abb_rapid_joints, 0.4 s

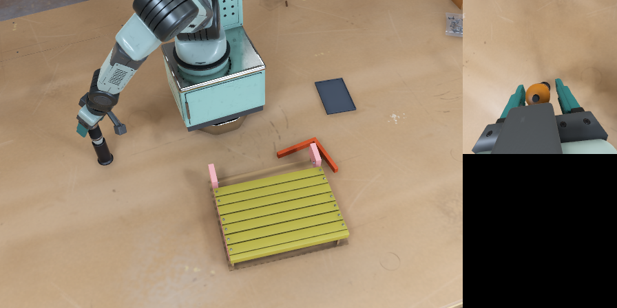R joints 19 46 -52 138 54 5 29, 55 -386 164, -39 -33 -86, -63 78 -1, 62. Camera 1105 -281 1219, -60 17 -78, 33 94 -5
MoveAbsJ [19.0,46.5,-51.6,138.5,54.1,5.4,28.7], vmax, fine, tool0;
g_MoveTo 62.1;

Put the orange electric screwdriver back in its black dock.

MoveAbsJ [-1.8,49.9,-69.4,139.7,49.5,20.2,37.5], vmax, fine, tool0;
